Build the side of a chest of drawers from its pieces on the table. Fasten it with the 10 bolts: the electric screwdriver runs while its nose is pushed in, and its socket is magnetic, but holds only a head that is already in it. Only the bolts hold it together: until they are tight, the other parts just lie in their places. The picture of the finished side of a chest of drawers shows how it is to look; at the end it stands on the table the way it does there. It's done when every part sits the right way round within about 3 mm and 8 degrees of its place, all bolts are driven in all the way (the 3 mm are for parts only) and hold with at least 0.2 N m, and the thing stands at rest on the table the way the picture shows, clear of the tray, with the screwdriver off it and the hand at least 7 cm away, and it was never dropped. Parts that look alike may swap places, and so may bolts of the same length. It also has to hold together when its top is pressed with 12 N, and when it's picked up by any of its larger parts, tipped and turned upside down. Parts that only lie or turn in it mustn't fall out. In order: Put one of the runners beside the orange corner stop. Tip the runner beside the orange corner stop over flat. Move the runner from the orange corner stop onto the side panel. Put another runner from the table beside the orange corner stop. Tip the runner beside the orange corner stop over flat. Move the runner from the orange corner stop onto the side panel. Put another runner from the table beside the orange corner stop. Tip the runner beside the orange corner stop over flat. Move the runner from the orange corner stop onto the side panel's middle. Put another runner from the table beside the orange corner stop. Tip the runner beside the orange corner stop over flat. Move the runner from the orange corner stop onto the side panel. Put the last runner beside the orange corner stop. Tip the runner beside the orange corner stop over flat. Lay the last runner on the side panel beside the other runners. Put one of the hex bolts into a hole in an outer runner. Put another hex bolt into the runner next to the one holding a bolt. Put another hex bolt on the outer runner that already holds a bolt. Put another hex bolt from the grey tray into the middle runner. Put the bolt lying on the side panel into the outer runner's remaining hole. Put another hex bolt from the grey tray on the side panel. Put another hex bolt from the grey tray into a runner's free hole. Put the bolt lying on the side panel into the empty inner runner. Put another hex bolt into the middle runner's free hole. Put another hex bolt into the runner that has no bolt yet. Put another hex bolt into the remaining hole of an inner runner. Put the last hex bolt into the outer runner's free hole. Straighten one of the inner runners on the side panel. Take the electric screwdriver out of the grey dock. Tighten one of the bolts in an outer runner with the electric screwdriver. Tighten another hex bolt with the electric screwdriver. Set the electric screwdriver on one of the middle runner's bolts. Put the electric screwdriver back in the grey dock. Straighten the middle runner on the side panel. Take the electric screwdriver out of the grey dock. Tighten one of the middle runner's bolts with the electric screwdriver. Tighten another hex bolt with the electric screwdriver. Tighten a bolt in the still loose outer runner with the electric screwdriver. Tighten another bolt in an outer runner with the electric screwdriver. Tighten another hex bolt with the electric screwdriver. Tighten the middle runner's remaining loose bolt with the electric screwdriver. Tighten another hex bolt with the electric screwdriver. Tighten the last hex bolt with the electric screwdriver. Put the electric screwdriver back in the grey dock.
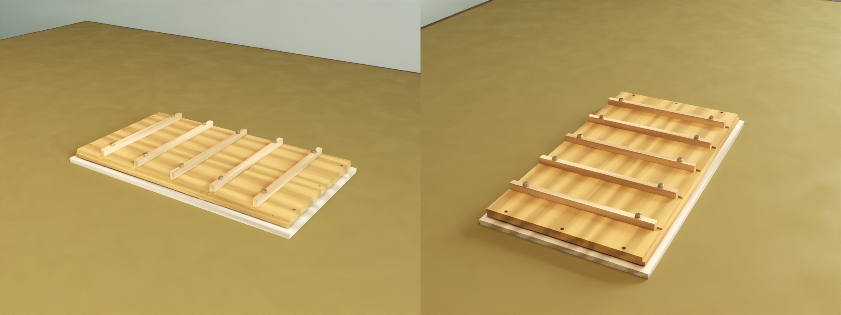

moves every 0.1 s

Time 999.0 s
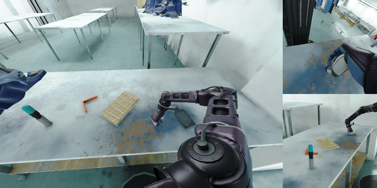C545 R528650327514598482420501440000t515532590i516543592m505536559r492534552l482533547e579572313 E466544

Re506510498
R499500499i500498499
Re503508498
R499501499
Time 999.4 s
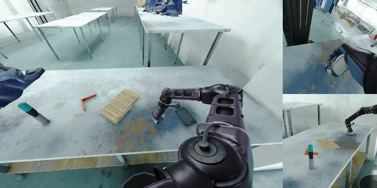C545 R528644327514597482420501440000t515532590i516543592m505536559r492534552l482533547e581569312 E466544

hold
hold
hold
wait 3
R499499500
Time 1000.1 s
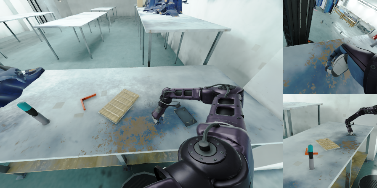C545 R528644327514597482420500440000t515532590i516543592m505536559r492534552l482533547e582570312 E466544

R495499504503500502500
R490498509506500504500
R484499514509499506500i500499499m500500501r500500501
R480500518511499508500l500500501
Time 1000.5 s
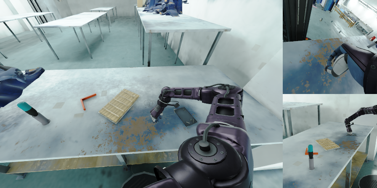C545 R525644331509599490420501440000t515532590i516543592m505536559r492534552l482533547e581570313 E466544

R478500521513500509500
R477500523514500510500
R476499524515499510500
R477498525516499510500m500501501
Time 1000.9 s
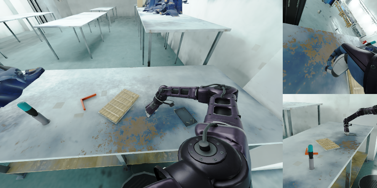C545 R515644341495599509420501439000t515532590i516543592m505536559r492534553l482533548e578572314 E466544

R478498525516500511500
R478498524515500511500
R477498524515499511500
R477498525516499510500
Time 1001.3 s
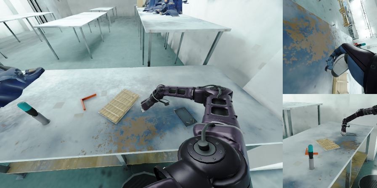C545 R505643353480593530421502439000t515532590i516543592m505537560r492534553l482533548e576574316 E466544

R476500525516499510500
R476500524516500511500
R476500523515500511500
R476499523515499511500
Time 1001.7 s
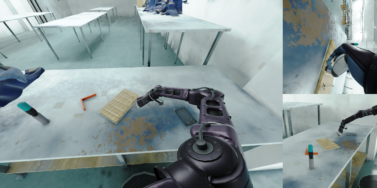C545 R496642363468582547421503439000t515532590i516543592m505537560r492534553l482533548e571580317 E466544

R475499524516499511500
R476499525516500510500
R476499525515500510500
R476500524515499510500
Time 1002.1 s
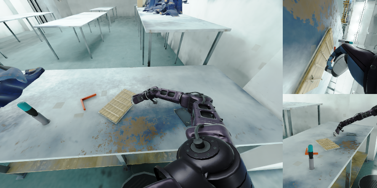C545 R485642375455562564421505439000t515532590i516543592m505537560r492534553l482533548e564588317 E466544

R479503521513499509500
R482505517511500508500
R487505513508500506500
R490505508506500503500
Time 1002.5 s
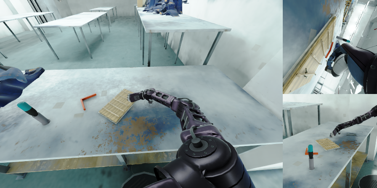C545 R477643383448546572421505439000t515532590i516543592m505537560r492534553l482533548e553597317 E466544

R495503504
R498501500501501501500
hold
hold
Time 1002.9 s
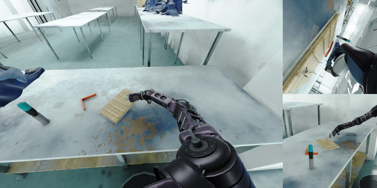C545 R476644385447543573420505440000t515532590i516543592m505537560r492534553l482533548e551599316 E466544

hold
hold
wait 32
R500503499
R501507499
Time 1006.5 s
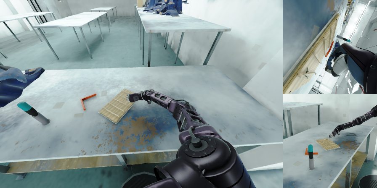C545 R476645385447543573420505440000t515532590i516543592m505537560r492534553l482533548e551599316 E466544

R501511499501500501500
R500511500
R500511499501500501500
R500510499
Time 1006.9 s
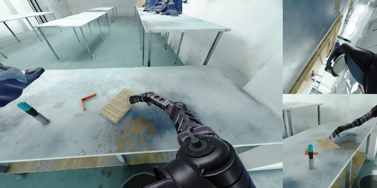C545 R476649385447542574420505440000t515532590i516543592m505537560r492534553l482533548e548602315 E466544

R501508499
R500504499
hold
hold
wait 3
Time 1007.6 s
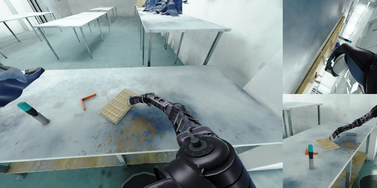C545 R476651385447541574420505440000t515532590i516543592m505537560r492534553l482533548e546603315 E466544

hold
hold
hold
R500500499
hold
hold
hold
hold
hold
hold
R499500499
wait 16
R499498499
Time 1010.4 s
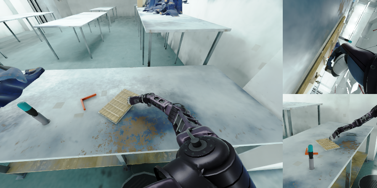C545 R476652385447541574420505440000t515532590i516543592m505537560r492534553l482533548e546603315 E466544

hold
hold
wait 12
R500500498
hold
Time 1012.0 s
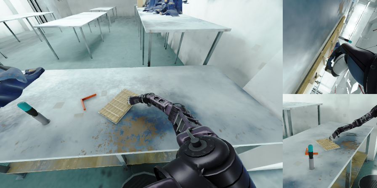C545 R476652385447541574420505440000t515532590i516543592m505537560r492534553l482533548e546603315 E466544

R500499498
hold
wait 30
R500500499
R501501499
